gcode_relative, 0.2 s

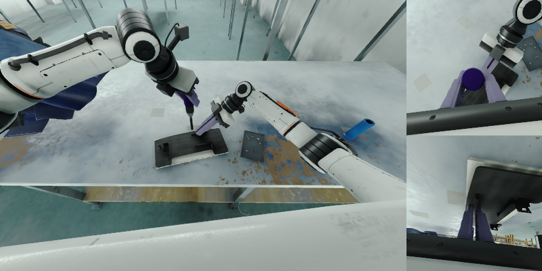R 526 -29 32, -10 70 -71, -99 -14 0, 6. L 530 -4 212, 39 -30 -87, -61 -79 1, 37. Base. Head -6 54. Camera 143 -8 528, 58 -6 -81, -10 -99 0

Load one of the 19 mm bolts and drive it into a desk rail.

T1 G91 G1 X0.0 Y0.0 Z0.0 A0.0 B0.0 C0.0 S0.0
T2 G91 G1 X0.5 Y1.9 Z-2.0 A0.0 B0.0 C0.0 S1.0
